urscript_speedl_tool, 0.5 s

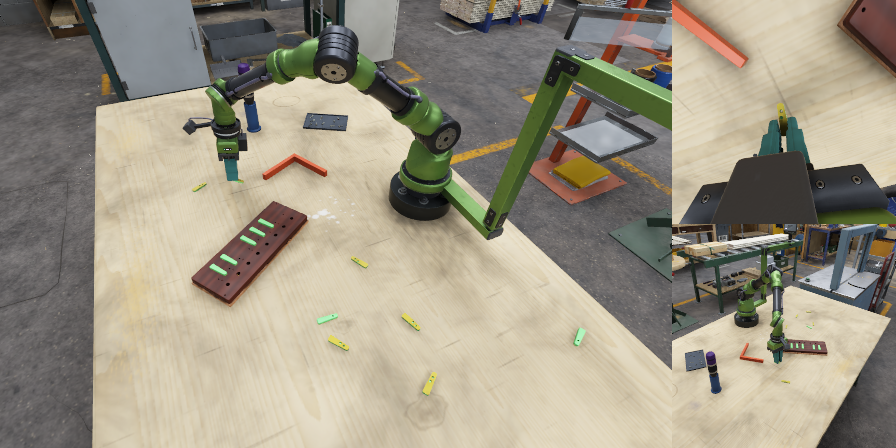R -272 611 776, -8 100 -4, 19 -2 -98, 11. Camera 1430, 1 72 70, 100 -1 0

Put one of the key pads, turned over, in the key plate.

speedl(in_tool([-0.022, 0.039, 0.009, -0.27, -0.87, -0.77]), a=5)
rq_move(231)
